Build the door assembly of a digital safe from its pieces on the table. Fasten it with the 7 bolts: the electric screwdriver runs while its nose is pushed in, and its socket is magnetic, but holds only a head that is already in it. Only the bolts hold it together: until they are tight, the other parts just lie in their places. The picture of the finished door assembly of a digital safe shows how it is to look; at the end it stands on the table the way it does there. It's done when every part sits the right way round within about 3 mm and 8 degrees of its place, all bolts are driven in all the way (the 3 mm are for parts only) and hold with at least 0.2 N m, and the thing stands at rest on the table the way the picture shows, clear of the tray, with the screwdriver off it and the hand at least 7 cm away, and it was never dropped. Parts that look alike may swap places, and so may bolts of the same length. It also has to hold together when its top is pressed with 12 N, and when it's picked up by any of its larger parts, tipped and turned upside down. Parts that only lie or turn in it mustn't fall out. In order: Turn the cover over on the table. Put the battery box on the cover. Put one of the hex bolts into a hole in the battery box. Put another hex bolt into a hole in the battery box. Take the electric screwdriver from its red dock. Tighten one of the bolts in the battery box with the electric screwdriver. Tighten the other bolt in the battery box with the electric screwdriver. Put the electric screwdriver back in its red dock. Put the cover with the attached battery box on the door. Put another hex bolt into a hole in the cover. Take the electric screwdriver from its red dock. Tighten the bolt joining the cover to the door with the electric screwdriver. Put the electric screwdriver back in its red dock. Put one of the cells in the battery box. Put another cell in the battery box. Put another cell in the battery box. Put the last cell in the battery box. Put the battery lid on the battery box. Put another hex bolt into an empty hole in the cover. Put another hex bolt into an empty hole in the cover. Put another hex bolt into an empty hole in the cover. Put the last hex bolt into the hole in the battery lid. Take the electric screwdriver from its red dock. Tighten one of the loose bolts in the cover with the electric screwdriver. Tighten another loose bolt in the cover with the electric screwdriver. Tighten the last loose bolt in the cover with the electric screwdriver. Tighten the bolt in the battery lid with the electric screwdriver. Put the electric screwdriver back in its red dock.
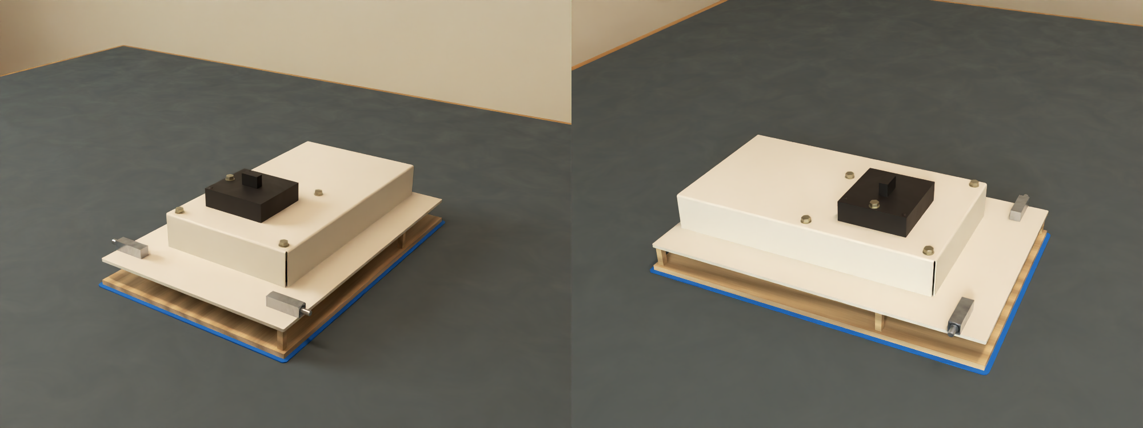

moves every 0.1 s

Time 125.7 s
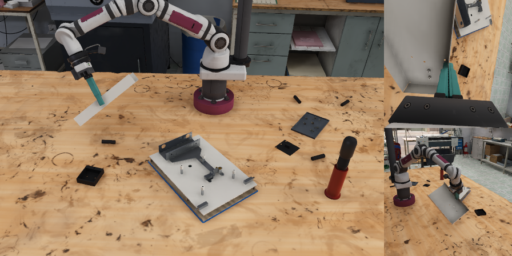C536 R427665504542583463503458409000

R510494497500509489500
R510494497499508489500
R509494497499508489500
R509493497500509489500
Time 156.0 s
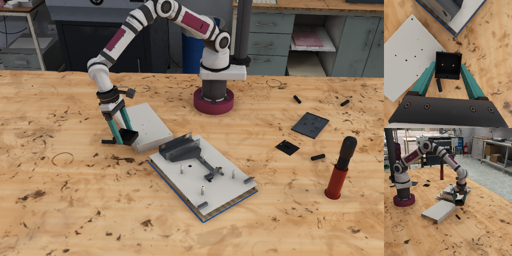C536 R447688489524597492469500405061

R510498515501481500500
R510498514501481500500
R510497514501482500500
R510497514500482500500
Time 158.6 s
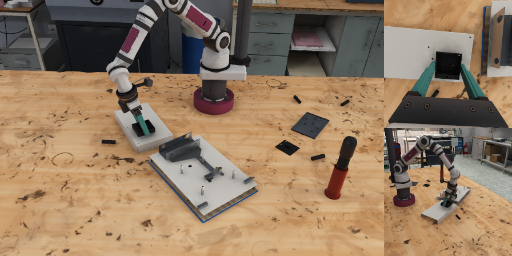C536 R459693506522597512546500411061

R501505501
R501504500
R500504500
R500503500
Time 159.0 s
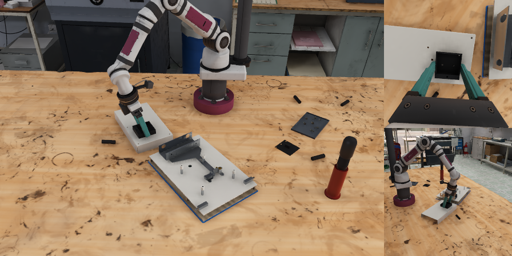C536 R460695506522597512547500412061

R500502500
R500502500
R500502500
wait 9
R500502500499500500514
R500502500499500500510
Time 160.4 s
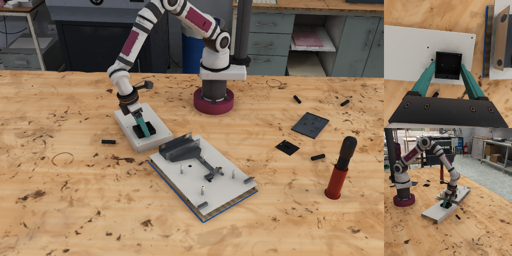C536 R460695506523597513547501412061

hold
hold
hold
hold
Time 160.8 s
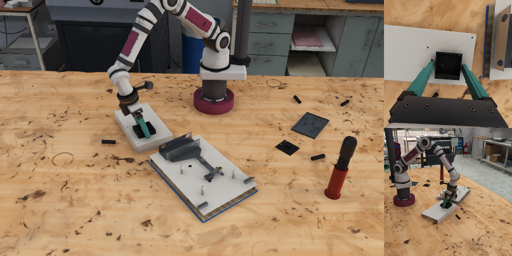C536 R460696506523597512547500412071

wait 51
R500499500
R500491500
R501483500
R504479498500499499500
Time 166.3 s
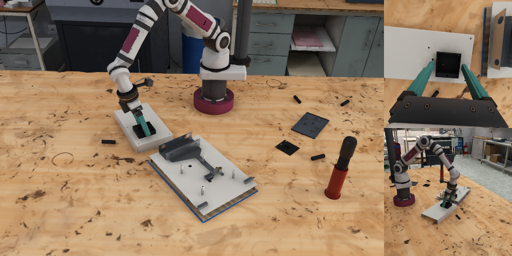C536 R460693506522597512547500412071

R509480494501498498500
R521485486501496496500
R532491479501493494500
R539494476501492493500
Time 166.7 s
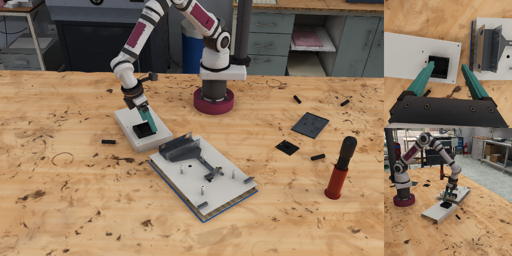C536 R468685501526595514552499415071

R543496476502491492500
R545497477502491492500
R546498478502491492500
R548499481503491491500
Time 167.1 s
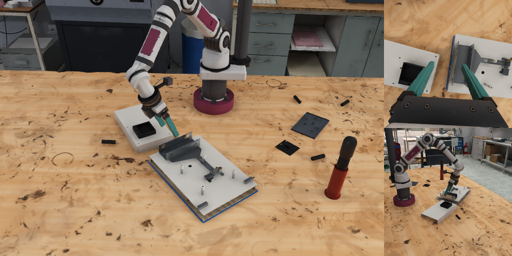C536 R487684490533592522563496422071

R550501484503491491460
R550501487503491492460
R550501489504491492460
R551502491505492493460
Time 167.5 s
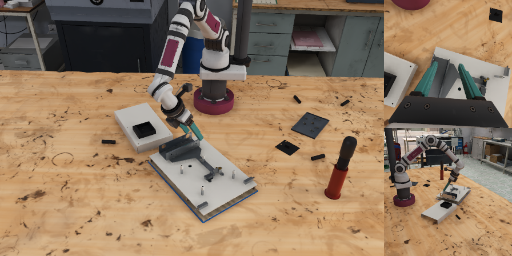C536 R508684484539586532572493432046

R551504495505492493473
R551503498505491493500
R552503501506491493500
R552503502506491494500
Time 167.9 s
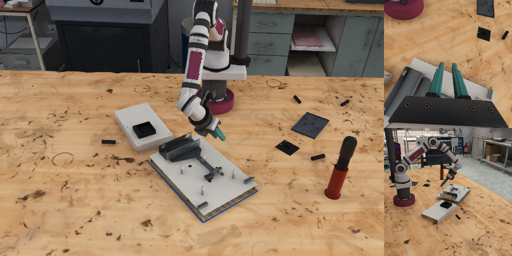C536 R530685483541580544580492441019

R551503504506491494500
R550503506506491495500
R550503509507492495500
R549503513507492496500
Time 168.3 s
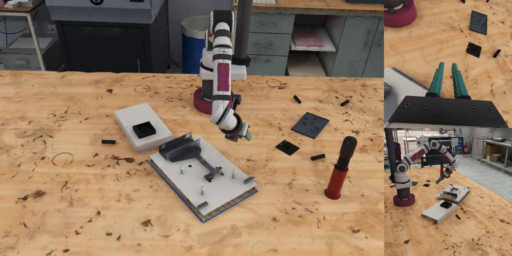C536 R552687485539572557587491452019

R548504516507492496500
R546504518508492497500
R545503520508491497500
R544503522508491498500
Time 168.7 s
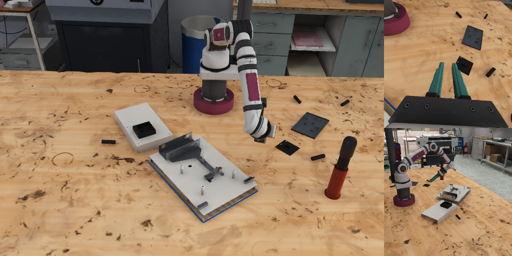C536 R569688491534565568592493462019

R544503524508492498500
R543505526508492498500
R542507528507492499500
R541508530507492500500
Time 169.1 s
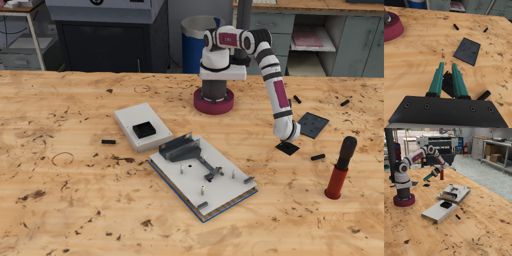C536 R590690503523555580597495475019

R538509531508493500500
R536511533508493500500
R533511533507493501500
R529512532506494501500
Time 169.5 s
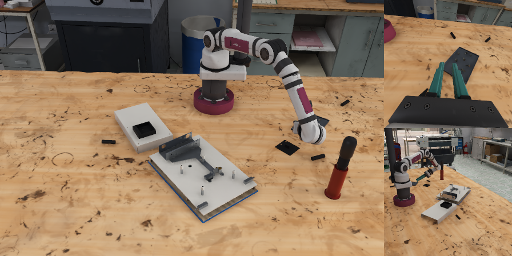C536 R604694515514547587599498486019

R524511529505495501500
R517508521504496501500
R510505513
R505503507
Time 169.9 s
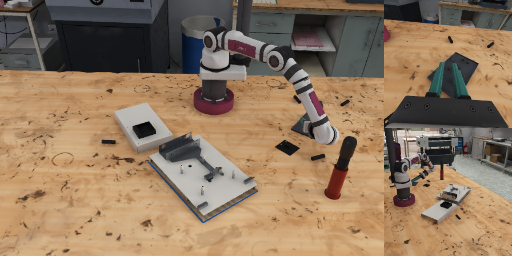C536 R614697526506541591600501493019

hold
R501500500500500500500
hold
hold
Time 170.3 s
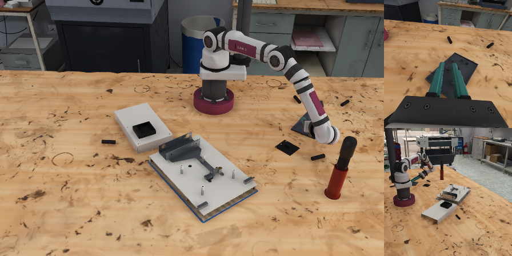C536 R614698527506541591600501493019

hold
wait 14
R500501501500499500495
R500504503500497500500
R501507504500495500500
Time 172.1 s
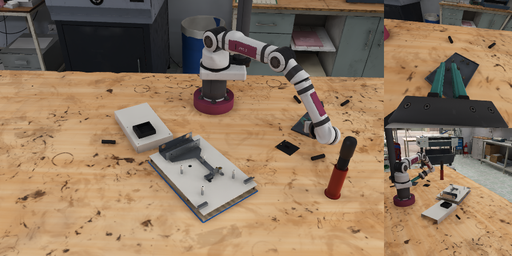C536 R614699528503541591600501496014

R501508505500494500500
R501507505500494500500
R501506503
R500506502500499499500
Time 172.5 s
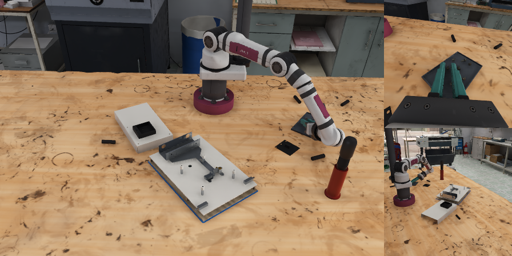C536 R615702529497541591600501503014

R500506501
R500505500500500500500
R500503500
hold
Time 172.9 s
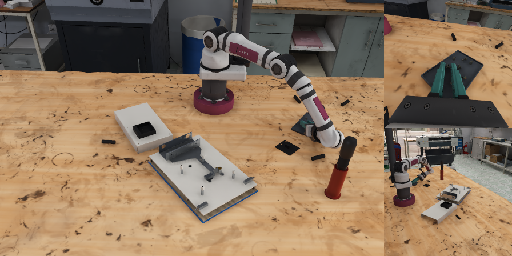C536 R615703530497541591600500503014

R500501500500500500494
hold
R500501500500500500496
hold
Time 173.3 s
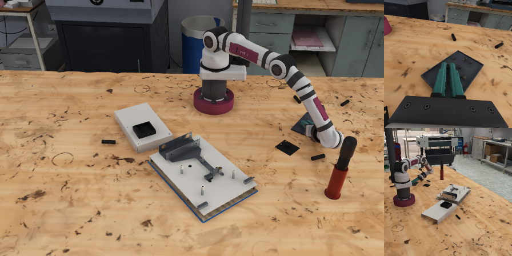C536 R615703529497540592600500503008

R500501500499500500497
R500501500499500500497
R500501500500500500497
R500501500500500500497
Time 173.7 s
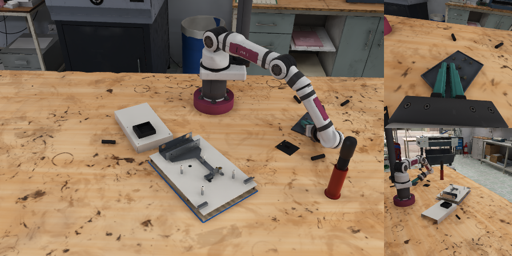C536 R615703530497540592600501503008

R500501500499500500497
R500501500499500500497
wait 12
R500500500
R500493500
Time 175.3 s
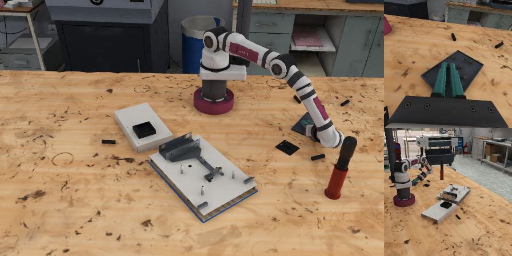C536 R615703530497541591600501503008

R499485498
R495481493499502500500
R489482485497505501500
R483486475494509501500
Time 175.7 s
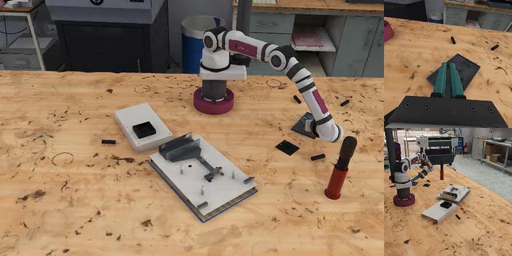C536 R612696526501543590600501499008

R477489467492512502500
R473491465492514502500
R471492465491515503500
R469492465491515503500
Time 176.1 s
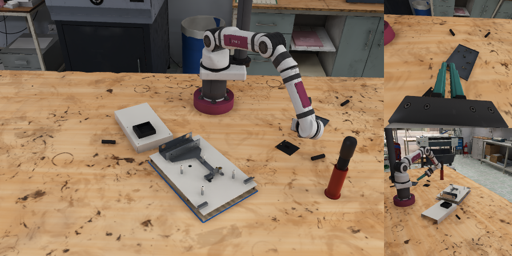C536 R603693514516552584598502481008

R466492466491515504500
R465494468491514505500
R465496470491514505500
R464497473492515505500
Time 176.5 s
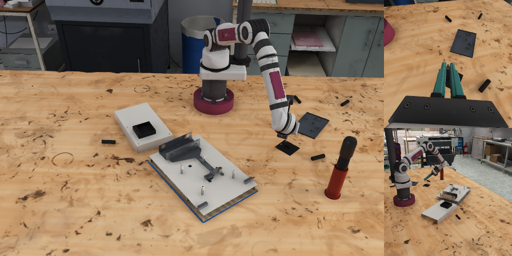C536 R586689498532565569590503456008

R462498474492515506500
R460498477492515507500
R459497479492515507500
R458497482493515507500
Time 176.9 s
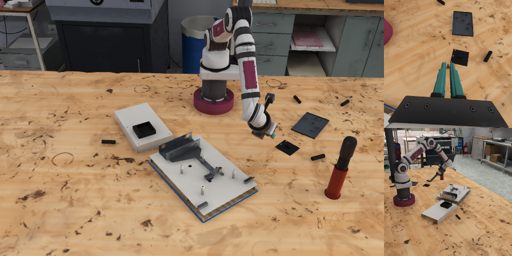C536 R569688488540575552577503436008

R457497484493515508500
R457499485493515508500
R457500487494515508500
R456499489495515509500
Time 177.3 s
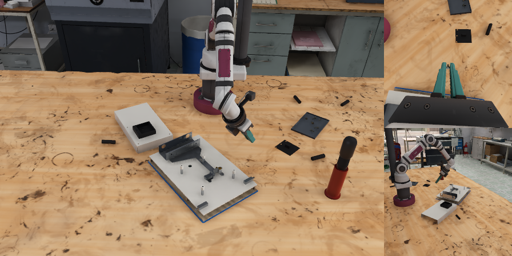C536 R551687482542584535559503420008

R455498491495515509500
R455498493495515510500
R455498495496515510500
R455498498496515510500
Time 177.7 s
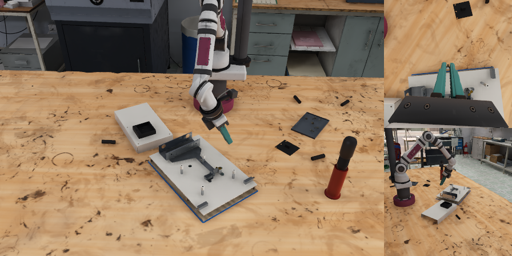C536 R531686480538591520539504408008

R455498501497515510500
R454498504498515510500
R453498505498515510500
R454498507498515511500
